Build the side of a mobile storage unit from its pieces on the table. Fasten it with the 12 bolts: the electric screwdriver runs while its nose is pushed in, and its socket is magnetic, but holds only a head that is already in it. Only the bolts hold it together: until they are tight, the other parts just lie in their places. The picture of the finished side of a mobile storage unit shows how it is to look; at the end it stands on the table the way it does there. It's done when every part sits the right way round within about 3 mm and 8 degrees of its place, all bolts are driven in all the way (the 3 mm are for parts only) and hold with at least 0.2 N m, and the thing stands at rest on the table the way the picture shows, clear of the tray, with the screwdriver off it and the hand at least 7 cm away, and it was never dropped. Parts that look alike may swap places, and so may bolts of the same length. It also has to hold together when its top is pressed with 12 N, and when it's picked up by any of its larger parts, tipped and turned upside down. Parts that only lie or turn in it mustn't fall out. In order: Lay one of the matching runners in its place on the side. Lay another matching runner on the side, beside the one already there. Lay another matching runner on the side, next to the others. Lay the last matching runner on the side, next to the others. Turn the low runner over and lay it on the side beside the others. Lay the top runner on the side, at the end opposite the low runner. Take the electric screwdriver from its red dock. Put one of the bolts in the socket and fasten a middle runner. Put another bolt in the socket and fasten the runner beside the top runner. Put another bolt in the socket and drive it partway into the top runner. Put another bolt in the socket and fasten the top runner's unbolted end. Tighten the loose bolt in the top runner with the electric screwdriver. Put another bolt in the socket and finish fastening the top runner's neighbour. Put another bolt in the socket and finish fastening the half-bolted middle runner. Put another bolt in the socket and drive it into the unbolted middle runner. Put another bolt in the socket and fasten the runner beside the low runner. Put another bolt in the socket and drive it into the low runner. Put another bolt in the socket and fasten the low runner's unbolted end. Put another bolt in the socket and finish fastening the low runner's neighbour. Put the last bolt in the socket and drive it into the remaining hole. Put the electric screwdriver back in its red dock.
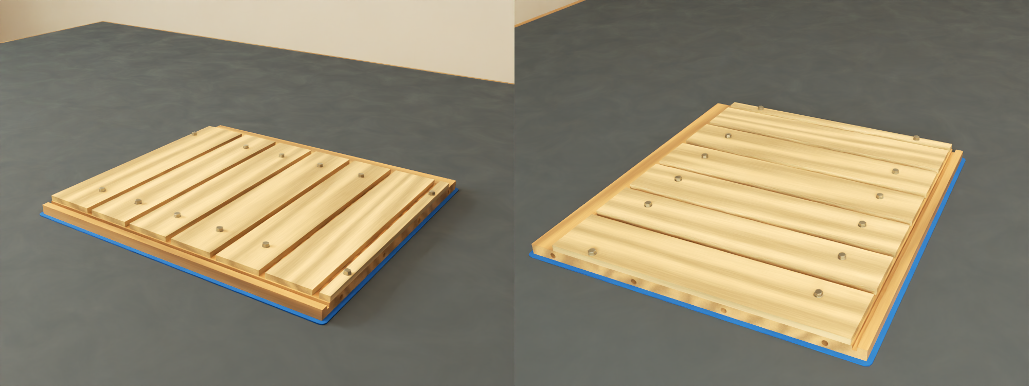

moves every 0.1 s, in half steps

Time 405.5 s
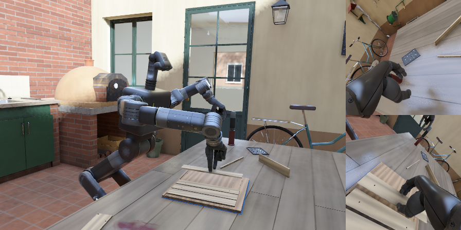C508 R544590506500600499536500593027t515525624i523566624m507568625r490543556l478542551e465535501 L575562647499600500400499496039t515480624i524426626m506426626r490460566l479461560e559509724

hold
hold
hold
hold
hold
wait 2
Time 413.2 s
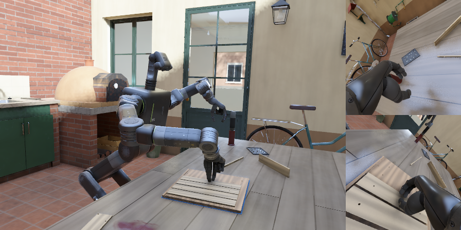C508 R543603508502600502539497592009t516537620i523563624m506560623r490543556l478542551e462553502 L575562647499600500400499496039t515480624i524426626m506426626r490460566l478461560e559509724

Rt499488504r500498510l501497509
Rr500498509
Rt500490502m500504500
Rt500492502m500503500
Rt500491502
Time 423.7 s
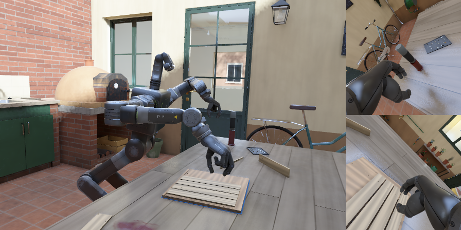C508 R546584480500600500595500469032t514523624i523570626m506570625r490540566l479539560e447536505 L574561682499600500404500471039t515480624i524426626m506426626r490460566l479461560e539510753

B504515575
B504516577
B505516577
B505515572
B504514568
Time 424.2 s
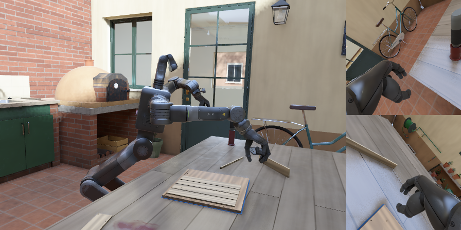C508 R597584523500600500600500500032t514523624i523570626m506570625r490540566l479539560e491536514 L560562723499600500418499443039t515480624i524426626m506426626r490460566l479461560e508509778

B504513562
B504511555
B503509545
B502507534
B501505523
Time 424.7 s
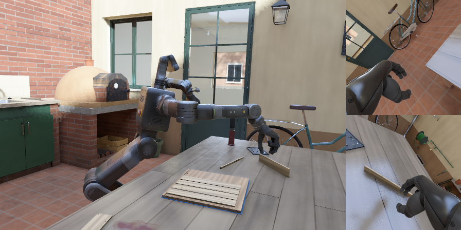C508 R618584553500600500599500517032t514523624i523570626m506570625r490540566l479539560e518536527 L547562744499600500429499429039t515480624i524426626m506426626r490460566l479461560e484509790

B501503512
hold
hold
hold
hold
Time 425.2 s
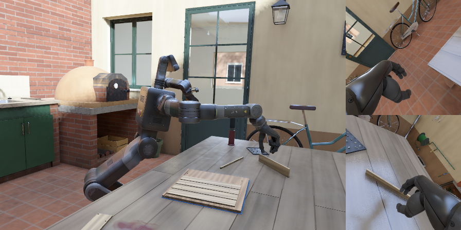C508 R619584555500600500598500518032t514523624i523570626m506570625r490540566l479539560e521536529 L546561745499600500430500428039t515480624i524426626m506426626r490460566l479461560e481509791

hold
hold
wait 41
R515508513500498500500
R536522529500496500500
R551532540500496500500
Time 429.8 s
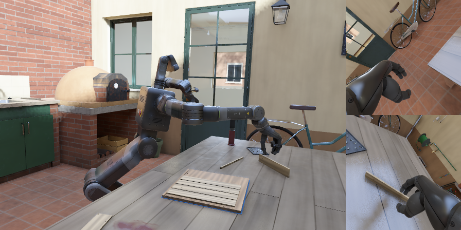C508 R624587559500600500598500520032t514523624i523570626m506570625r490540566l479539560e525538531 L546561745499600500430500428039t515480624i524426626m506426626r490460566l479461560e481509791

R552536539500496500500i500498499m500499500
R541536534499496498500i500498500
R527536523499496498500t501511498i500494499m500495499r500500498l500500498
R512536512t502523494i499489497m500490496r500500497l500500497
R505536502t504535486i498482494m499483493r500500497
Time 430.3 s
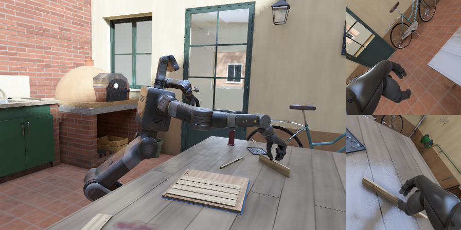C508 R633596564500600500597500523016t515533622i523564624m506565624r490540564l479539558e535544535 L546562745499600500430499428039t515480624i524426626m506426626r490460566l479461560e481509791

R505526502t505534483i498481493m499482492r500500497l500500497
R511512504t503520490i498486495m499488496r500500497
R514502506t498477509i501508503m501512506r500500502l500500502
R515502508t498477509m501513506r500500502l500500502
R513504505t498473508i501513503m501517505
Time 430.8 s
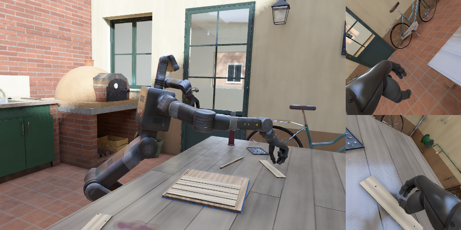C508 R636601566500600500597500523015t515533623i523563625m506563624r490540564l479539558e538546537 L546561745499600500430499428039t515480624i524426626m506426626r490460566l479461560e481509791

R511504504t499491502i501504501m500504501r500500503l500500502
R508506503t500494500i500504500m500504500
R506508504t500500499i500500499m500500501r500500502
R502508504t500495500i500505500m500505500
R499506503t500490500i500510500m500510500
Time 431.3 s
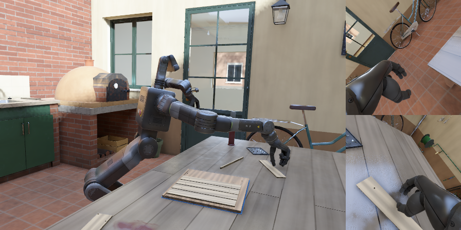C508 R638603566500600500597500523029t515525624i524569625m506569626r490540566l479539560e540548539 L546562745499600500430499428039t515480624i524426626m506426626r490460566l479461560e481509791

R496504500t500485501i500514501m500514500
R493500499t500486500i500513500m500513500
hold
hold
hold
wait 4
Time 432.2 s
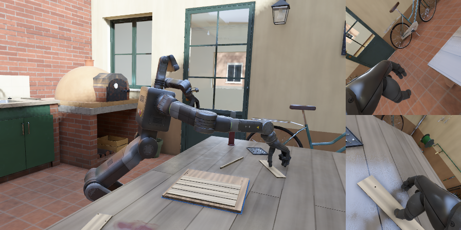C508 R638604566500600500597500523062t515508624i524585625m506585625r490540566l479539560e540548538 L546562745499600500430499428039t515480624i524426626m506426626r490460566l479461560e481509791

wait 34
R494496501500504500500t500505500i500496500m500497500
R479496497500516500500t500506500i500497500m500498500
R466498494498528501500t501519499i499491500m500491499r500500498l500500498
R463498492500532500500t502530494i499485498m500485497r500500497
R470500492500528500500t502528494i499485498m500485497r500500497l501500497
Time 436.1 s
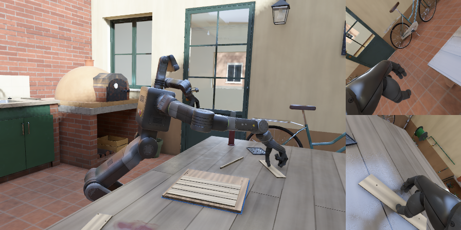C508 R632604565500600500600500506034t516527623i523575625m506576624r490540565l479539558e535545536 L546561745499600500430499428039t515480624i524426626m506426626r490460566l479461560e481509791

R482502495t499487501i501505500m500505501r500500502l500500502
R494500501500504500500r500500502l500500502
Rm500510502
Rt500491501
hold
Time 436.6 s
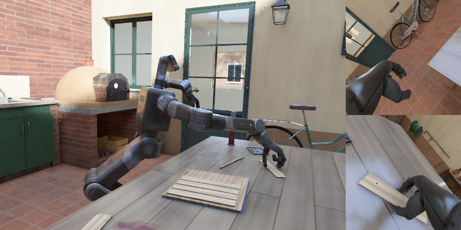C508 R630605564500600500600500500051t515514624i524580625m506580625r490540566l479539559e534545535 L546562745499600500430499428039t515480624i524426626m506426626r490460566l479461560e481509791

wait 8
R498498501
R498502501
R498508501
R498508501
R496508500
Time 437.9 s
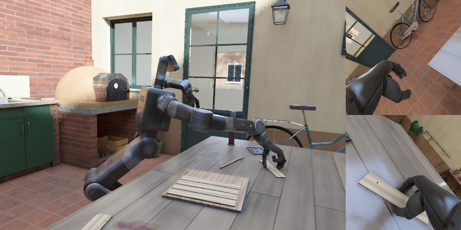C508 R630606564500600500600500500052t515513624i524580625m506580625r490540566l479539559e534545535 L546561745499600500430499428039t515480624i524426626m506426626r490460566l479461560e481509791

R497506499
R498496501
hold
hold
hold
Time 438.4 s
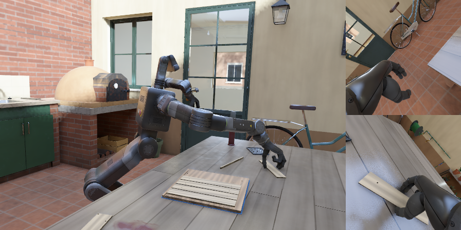C508 R630606564500600500600500500052t515513624i524580625m506581625r490540566l479539559e534545535 L546561745499600500430499428039t515480624i524426626m506426626r490460566l479461560e481509791

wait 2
Rt500504500i500498500m500498500
R496498500t500507500i500495500m500495500
hold
Rt500505500i500495500m500495500
Rt500504500i500496500m500495500
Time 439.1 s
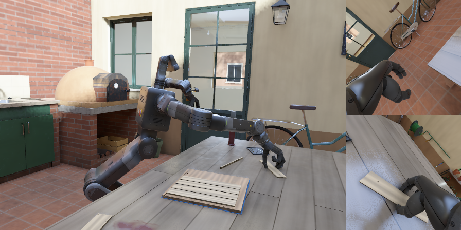C508 R630606564500600500600500500040t515519625i524574625m506575625r490540566l479539559e533545535 L546561745499600500430499428039t515480624i524426626m506426626r490460566l479461560e481509791

Rt500504500i500496500m500495500
Rt500499500i500496500m500499500
Rt500506499i499499500m500498499
Rt500508499i499498500m500497499r500500498l500500498
R498496501t500509498r500500497
Ri500497500m500497500l500500497
Ri500496500m500496500r500501498
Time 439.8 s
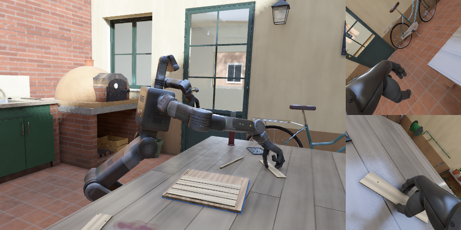C508 R630606564500600500600500500032t515525623i523572625m506571625r490540563l479539557e533545535 L546561745499600500430499428039t515480624i524426626m506426626r490460566l479461560e481509791

Rm500497499
Rt500504500i500498499m500497499r500501499l500501499
hold
Rt501505499i500498499r500500499
Rt501506499i500498500m500497500r500500498l500500499
Rt501507499m500496499
Rt501508498i499497500r500500498l500500498
Rt501509498m500495499
Rt501511497i499497499r499501498l500501498
Rt501512497i500497499m500494498
Rt501513497i500496499r500501498
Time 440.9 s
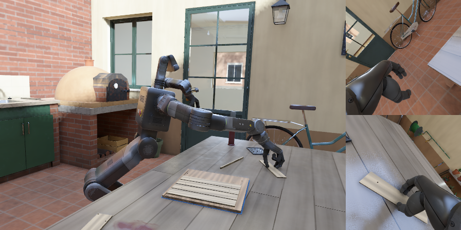C508 R630606564500600500600500500028t515526624i523568625m507570625r490542558l478541552e533545535 L546561745499600500430499428039t515480624i524426626m506426626r490460566l479461560e481509791

Rl500501499
Rm499493498r500501498
hold
Rl500500499
R500492500
R501472502
R501452502
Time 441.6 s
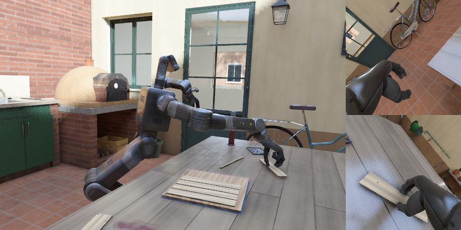C508 R630603564500600500600500500027t515527624i523568625m506570625r490543556l478542551e533544535 L546562745499600500430499428039t515480624i524426626m506426626r490460566l479461560e481509791

R498444501t502513496
R492450497500502500500
R484454494500508500500
R466464485500522500500
R439480470500542500500
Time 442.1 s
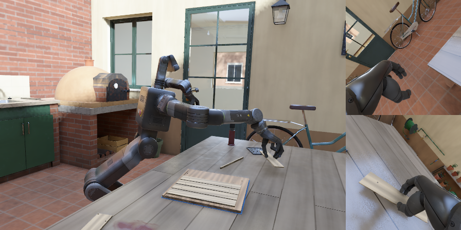C508 R625592562500600500599500488027t515527624i523568625m506570625r490543556l478542551e530541533 L546562745499600500430499428039t515480624i524426626m506426626r490460566l479461560e481509791

R418494455500558500500
R409502451500564500500
R408504452501564502500
R405504451499564503500
R401502448499566503500
